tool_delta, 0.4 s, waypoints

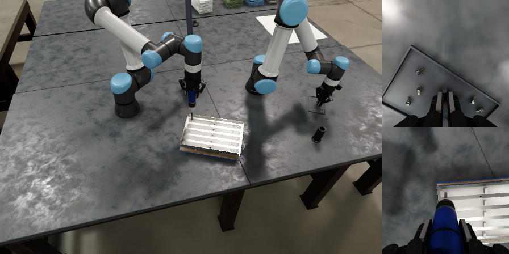R 8 841 984, -1 100 -1, 96 1 -27, 38. L 782 1048 1144, -3 100 -2, 30 -1 -95, 6. Camera 1076, 0 74 67, 100 0 0

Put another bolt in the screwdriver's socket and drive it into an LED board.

R502501501500500500463 L500500501500500500502
